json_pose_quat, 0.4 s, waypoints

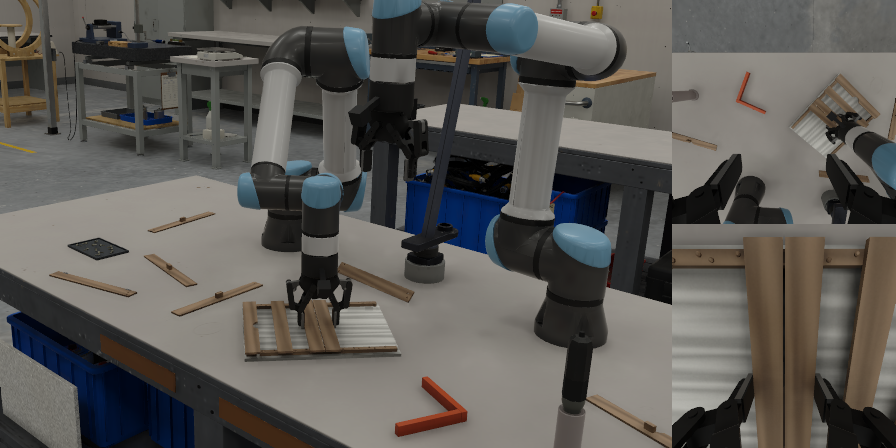R 428 31 30, 0 0 -100, 75 -66 0, 60. L 503 248 398, 1 0 -100, 0 -100 0, 85. Camera 1555 1042 698, -72 -62 -29, -66 75 3
{"right": {"position": [0.428, 0.031, 0.030], "rotation": [0.001, -0.910, -0.414, 0.000], "gripper": 0.060}, "left": {"position": [0.503, 0.248, 0.398], "rotation": [0.001, -1.000, 0.000, -0.007], "gripper": 0.085}}

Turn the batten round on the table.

{"right": {"position": [0.428, 0.031, 0.039], "rotation": [0.002, -0.910, -0.414, 0.001], "gripper": 0.050}}
